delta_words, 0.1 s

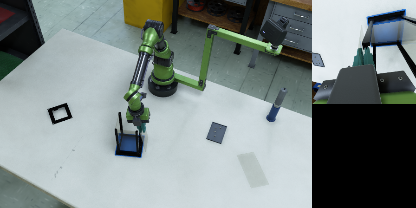R -48 1179 860, 16 99 -2, -98 16 11, 6. Camera 1326, 1 76 65, 100 -1 0

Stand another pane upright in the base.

R right 1 up 44 tipleft 3 close 6
